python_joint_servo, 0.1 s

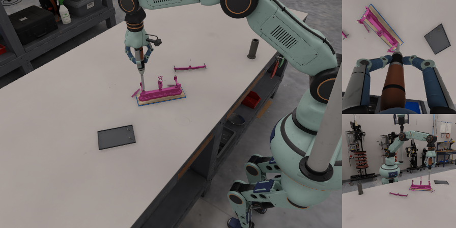R joints -17 43 55 -4 73 -53, 606 182 233, 2 -1 -100, 32 95 0, 22, tips 0 -25 145, 15 7 144, -15 7 144. Torso joints 253. Base. Camera -13 787 836, 42 -55 -73, -80 -60 -1
arm.servo_j([-0.297, 0.742, 0.955, -0.063, 1.279, -0.930])
arm.gripper.move(0.022)
arm.move_thumb(0.000, -0.025, 0.145)
arm.move_index(0.015, 0.007, 0.144)
arm.move_middle(-0.015, 0.007, 0.144)
torso.move(0.253)
base.move(0.000, 0.000, 0.000)

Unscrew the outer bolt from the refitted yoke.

arm.servo_j([-0.296, 0.753, 0.934, -0.067, 1.296, -0.504])
arm.gripper.move(0.008)
arm.move_thumb(-0.002, 0.005, 0.129)
arm.move_index(-0.004, -0.007, 0.131)
arm.move_middle(0.013, -0.019, 0.117)
